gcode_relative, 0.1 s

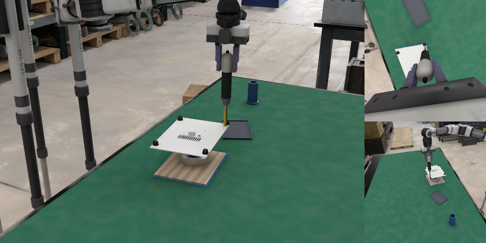R 850 -66 282, 0 0 -100, 98 18 0, 34. Base. Camera 1331 -1240 670, -43 81 -40, 88 47 -1

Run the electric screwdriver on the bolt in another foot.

G91 G1 X0.0 Y0.0 Z0.0 A0.0 B0.0 C0.0 S24.4
